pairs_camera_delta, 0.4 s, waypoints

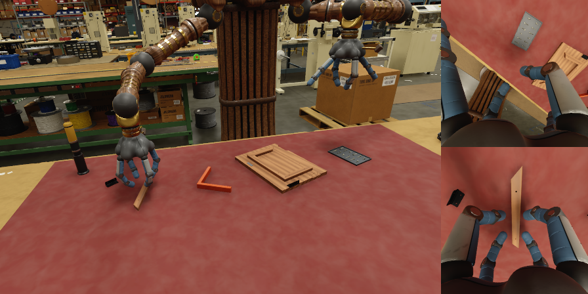R -294 117 1000, 5 89 44, 69 29 -66, 58, tips 0 -39 178, 39 0 179, 0 38 179, -39 0 179. L 513 -266 1133, 5 89 45, 18 43 -88, 40, tips 0 30 179, 146 0 158, 0 -30 179, -146 0 157. Base. Camera 589, -5 -89 -44

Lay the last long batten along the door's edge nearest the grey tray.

R: position x=+6 y=+36 z=+16 rotation rx=+0.1 ry=+0.5 rz=+0.2 index index_x=+0 index_y=+0 index_z=+0 middle middle_x=+0 middle_y=+0 middle_z=+0 ring ring_x=+0 ring_y=+0 ring_z=+0 | L: position x=+0 y=+0 z=+0 rotation rx=+0.0 ry=+0.0 rz=+0.1 grip=+1 thumb thumb_x=+0 thumb_y=-1 thumb_z=+0 middle middle_x=+0 middle_y=+0 middle_z=+0 ring ring_x=-1 ring_y=+0 ring_z=-1 | base forward=+0 left=+0 turn_left=+0.0
